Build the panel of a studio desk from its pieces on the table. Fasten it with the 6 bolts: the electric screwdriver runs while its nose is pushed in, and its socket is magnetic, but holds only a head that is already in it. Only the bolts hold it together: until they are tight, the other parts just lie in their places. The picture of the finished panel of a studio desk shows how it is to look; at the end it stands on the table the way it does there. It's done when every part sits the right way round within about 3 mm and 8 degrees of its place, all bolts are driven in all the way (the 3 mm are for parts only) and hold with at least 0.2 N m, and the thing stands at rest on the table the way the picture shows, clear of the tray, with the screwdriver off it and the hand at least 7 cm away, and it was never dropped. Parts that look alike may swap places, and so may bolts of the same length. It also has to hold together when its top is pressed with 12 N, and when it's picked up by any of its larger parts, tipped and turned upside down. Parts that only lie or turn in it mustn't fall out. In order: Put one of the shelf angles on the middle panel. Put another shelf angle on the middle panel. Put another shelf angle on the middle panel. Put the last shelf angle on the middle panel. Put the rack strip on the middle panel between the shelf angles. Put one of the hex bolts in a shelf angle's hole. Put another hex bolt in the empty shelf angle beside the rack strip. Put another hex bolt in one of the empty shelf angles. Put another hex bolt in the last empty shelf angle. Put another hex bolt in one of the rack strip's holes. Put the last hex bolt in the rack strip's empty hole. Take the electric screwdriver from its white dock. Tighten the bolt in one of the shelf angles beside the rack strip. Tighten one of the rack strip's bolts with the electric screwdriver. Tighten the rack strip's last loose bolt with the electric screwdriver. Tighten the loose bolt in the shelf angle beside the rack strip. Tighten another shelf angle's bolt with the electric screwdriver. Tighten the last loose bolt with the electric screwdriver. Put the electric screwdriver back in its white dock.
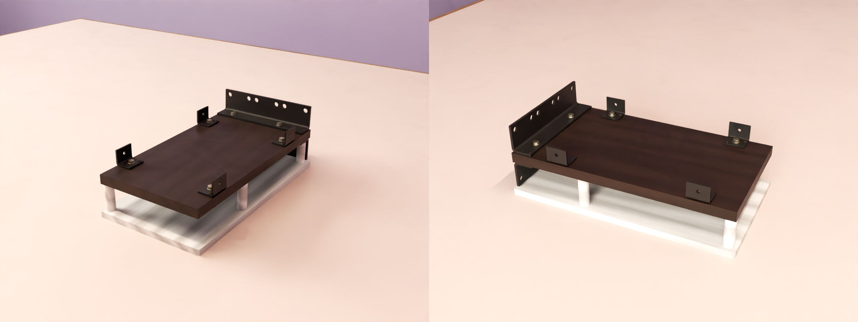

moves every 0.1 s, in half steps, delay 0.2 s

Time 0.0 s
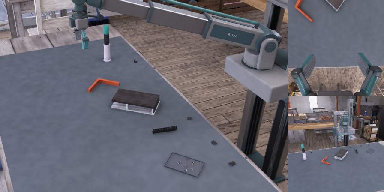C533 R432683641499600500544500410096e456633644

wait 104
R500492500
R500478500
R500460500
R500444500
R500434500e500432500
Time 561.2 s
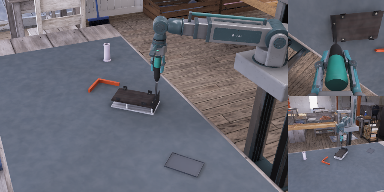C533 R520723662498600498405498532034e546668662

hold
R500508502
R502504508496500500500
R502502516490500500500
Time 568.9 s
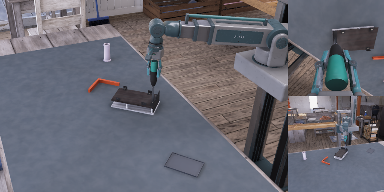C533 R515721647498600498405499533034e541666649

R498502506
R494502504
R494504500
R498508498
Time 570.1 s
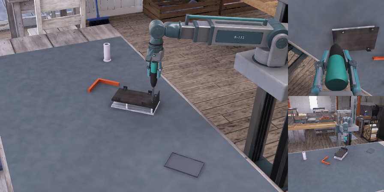C533 R516722647497600498405498533034e541667650

hold
hold
hold
R500510498
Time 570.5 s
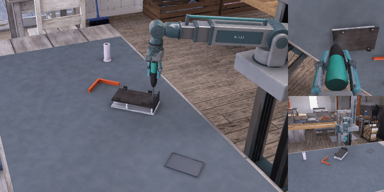C533 R516723647497600498405498533034e541667650

hold
hold
hold
hold
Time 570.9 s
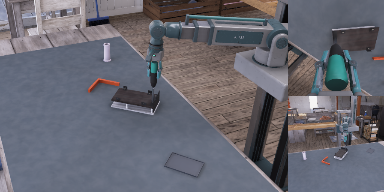C533 R516723647497600498405498533034e541667650

hold
hold
hold
hold
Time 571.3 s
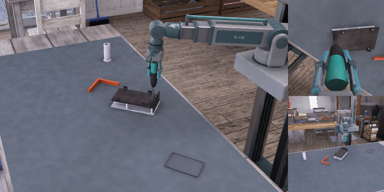C533 R516723647497600498405498533034e541667650

hold
R500508500
hold
R500508500
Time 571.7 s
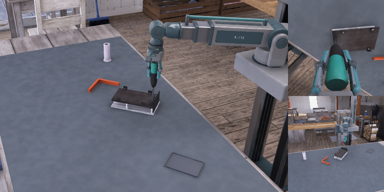C533 R516723647497600498405498533034e541668649

hold
hold
R500508500
hold
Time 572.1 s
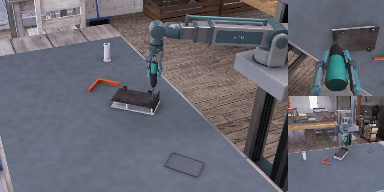C533 R516723647497600498405498533034e541668650

R500508500
hold
hold
R500508500
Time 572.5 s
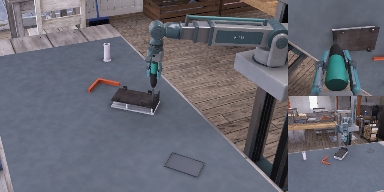C533 R516723647497600498405498533034e541668650

hold
hold
R500510500
hold
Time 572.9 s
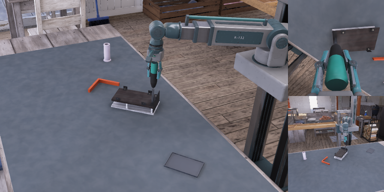C533 R516723647497600498405498532034e541668650

hold
hold
hold
hold
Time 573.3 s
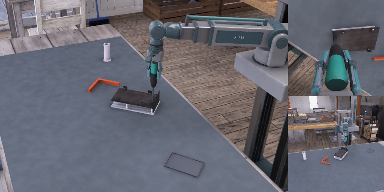C533 R516723647497600498405498532034e541668650

hold
hold
hold
hold
hold
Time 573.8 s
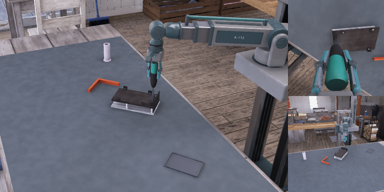C533 R516723647497600498405498532034e541668650

R500506504498500498500
R500502510494500498500
R501500520486500500500
R503500530480500501500
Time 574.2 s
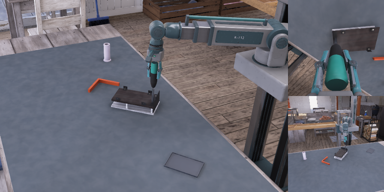C533 R516723647497600497405498532034e541668650

R503502540472500501500
R501504546466500501500
R501510552462500499500
R501514554462500501500
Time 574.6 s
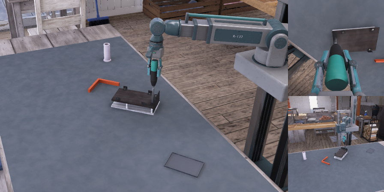C533 R516723652497599486405502532034e542668659

R501518550462500501500
R501518546466500501500
R499516536474500501500
R499512526480500501500
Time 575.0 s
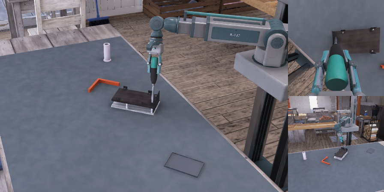C533 R516725661496593463405509531034e542672677

R500506516488500500500
R500496508
R500482502500500500500
R498466498504500500500
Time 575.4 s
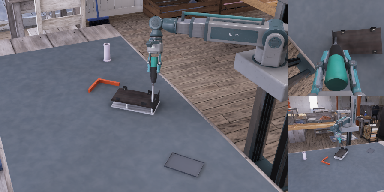C533 R516727666496587450405513529034e542677688

R492456484512500500500
R483450468522500499500
R473450447536500499500
R462452429548500499500
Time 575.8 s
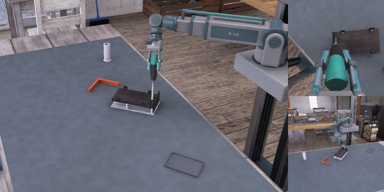C533 R516722666496588452405512530034e541673686

R458458423554500499500
R460464425552500499500
R468474439542500499500
R479482457528500501500
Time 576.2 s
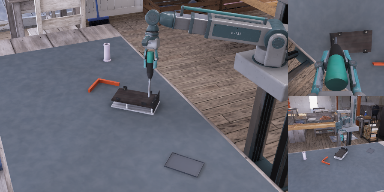C533 R510715655498597476405505532034e536662666

R487490474516500502500
hold
hold
hold
